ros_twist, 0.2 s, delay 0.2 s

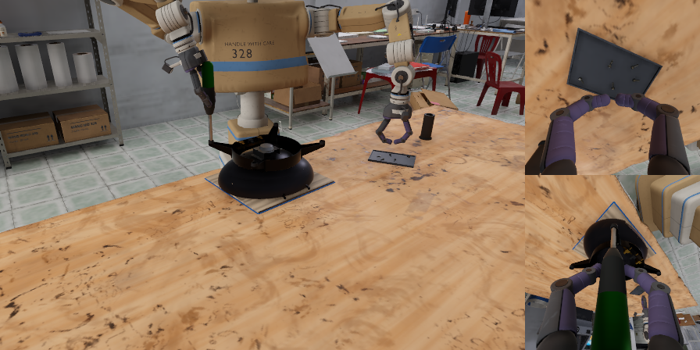R 424 -242 249, 16 33 -93, -90 43 0, 25, tips 0 -21 145, 0 21 146. L 439 375 48, 0 0 -100, -28 -96 0, 6, tips 0 12 130, 0 -11 130. Base. Camera 1518 -424 542, -86 26 -43, 30 96 0

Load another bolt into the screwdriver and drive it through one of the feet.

right_twist: {linear: {x: -0.001, y: -0.001, z: 0.015}, angular: {x: 0.00, y: 0.00, z: 0.00}}
right_gripper: {position: 0.010}
right_thumb: {thumb_x: 0.000, thumb_y: 0.000, thumb_z: 0.000}
right_index: {index_x: 0.000, index_y: 0.000, index_z: 0.000}
left_twist: {linear: {x: 0.000, y: 0.000, z: 0.000}, angular: {x: 0.00, y: 0.00, z: 0.00}}
left_gripper: {position: 0.006}
left_thumb: {thumb_x: 0.000, thumb_y: 0.000, thumb_z: 0.000}
left_index: {index_x: 0.000, index_y: 0.000, index_z: 0.000}
cmd_vel: {linear: {x: 0.000, y: 0.000}, angular: {z: 0.00}}
